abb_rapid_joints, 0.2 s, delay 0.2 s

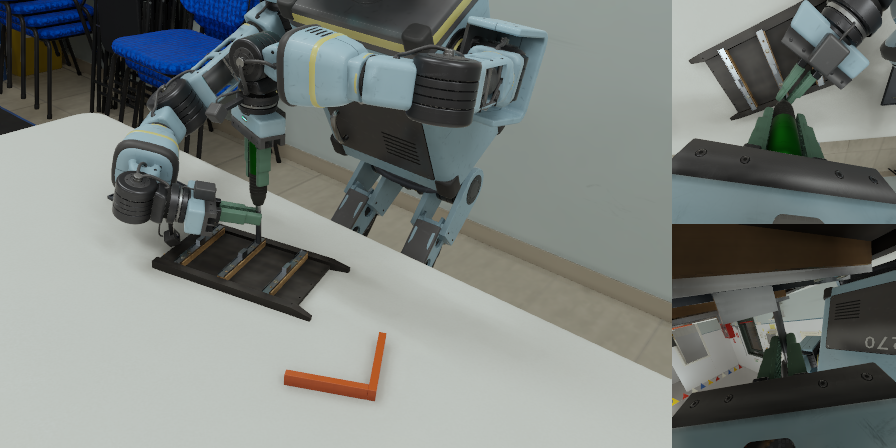R joints 90 11 -68 56 -46 97 -97, 456 21 837, -74 64 -20, -65 -76 1, 9. L joints 132 18 -95 102 101 -87 64, 454 25 921, -1 1 -100, -33 -94 0, 31. Torso joints 354. Base. Camera 1242 784 1461, -70 -51 -50, -63 77 8
T_ROB_R: MoveAbsJ [89.8,11.5,-68.5,56.4,-45.6,97.1,-96.8], vmax, fine, tool0;
T_ROB_R: g_MoveTo 9.5;
T_ROB_L: MoveAbsJ [131.7,17.7,-95.1,102.3,100.5,-86.5,64.4], vmax, fine, tool0;
T_ROB_L: g_MoveTo 30.8;
Set_torso [354.3];
Set_base [0.0,0.0,0.0];

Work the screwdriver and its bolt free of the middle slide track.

T_ROB_R: MoveAbsJ [90.3,10.7,-68.8,55.2,-46.0,98.5,-97.9], vmax, fine, tool0;
T_ROB_R: g_MoveTo 24.6;
T_ROB_L: MoveAbsJ [131.7,18.1,-95.0,102.8,99.6,-85.6,64.7], vmax, fine, tool0;
T_ROB_L: g_MoveTo 0.0;
Set_base [0.0,0.1,0.0];
